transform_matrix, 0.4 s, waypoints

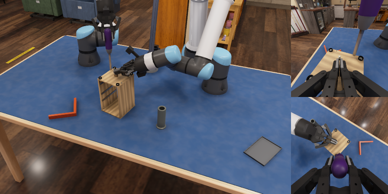R 394 -62 376, 30 18 -94, 53 -85 1, 31. L 435 4 225, 16 -90 -41, -99 -17 0, 2. Camera 1363 506 845, -75 -30 -59, -37 93 0
right matrix: 0.795 0.527 0.299 0.394 0.496 -0.850 0.179 -0.062 0.349 0.006 -0.937 0.376; gripper: 0.031
left matrix: 0.067 -0.985 0.159 0.435 -0.407 -0.172 -0.897 0.004 0.911 -0.004 -0.413 0.225; gripper: 0.002

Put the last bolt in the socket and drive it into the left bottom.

right matrix: 0.797 0.530 0.291 0.395 0.497 -0.848 0.183 -0.062 0.344 -0.001 -0.939 0.370; gripper: 0.022
left matrix: 0.079 -0.984 0.158 0.435 -0.416 -0.176 -0.892 0.004 0.906 0.005 -0.423 0.218; gripper: 0.000
